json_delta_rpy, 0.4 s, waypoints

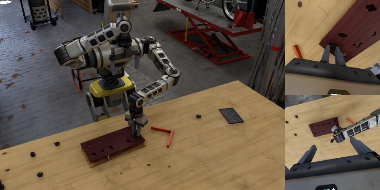R 388 -111 1208, 0 0 -100, 1 100 0, 110. L 430 -79 842, 0 0 -100, -86 -50 0, 17. Base. Camera 1393 -589 1794, -73 41 -55, 49 87 0

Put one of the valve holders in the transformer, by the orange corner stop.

{"right": {"position": {"x": 0.0, "y": 0.1, "z": 0.0}}, "left": {"position": {"x": -0.7, "y": -0.4, "z": -9.4}, "rotation": {"roll": -0.2, "pitch": 0.0, "yaw": 0.0}, "grip": 0.10}, "base": {"forward": -0.1, "left": 0.1, "turn_left": 0.0}}
